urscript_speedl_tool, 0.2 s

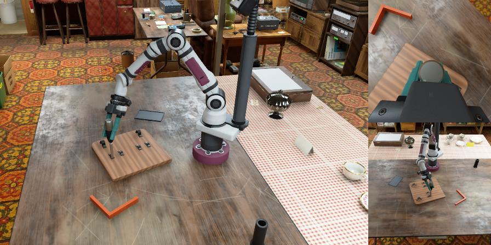R -294 787 1158, -25 86 -43, -86 1 52, 32. Camera 932, 2 52 85, 100 -3 0

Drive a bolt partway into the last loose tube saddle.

speedl(in_tool([0.019, 0.000, -0.032, 0.00, 0.00, 0.00]), a=5)
rq_move(255)
